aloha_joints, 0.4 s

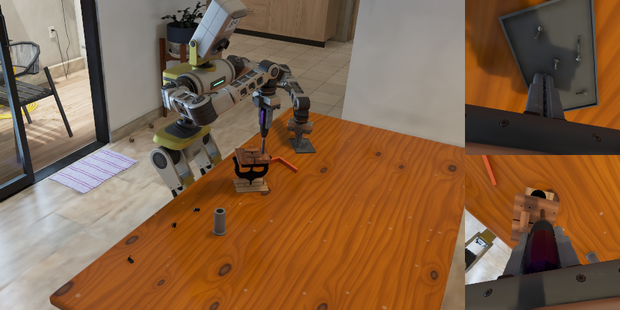R joints 100 37 -74 104 -76 109 6, 405 -135 285, 0 1 -100, 90 -43 0, 32. L joints 59 63 -76 111 -108 82 147, 389 281 15, 0 0 -100, 99 17 0, 2. Torso joints 351. Base. Camera 1086 -1568 993, -44 77 -47, 86 51 3
[1.029, 1.101, -1.330, 1.937, -1.882, 1.426, 2.568, 0.02, 1.748, 0.642, -1.293, 1.809, -1.331, 1.899, 0.103, 0.29, 0.351, 0.000, 0.000, 0.000]

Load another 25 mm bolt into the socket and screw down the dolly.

[1.028, 1.100, -1.331, 1.935, -1.881, 1.423, 2.568, 0.00, 1.731, 0.648, -1.300, 1.819, -1.343, 1.886, 0.102, 0.20, 0.351, 0.000, 0.000, 0.000]
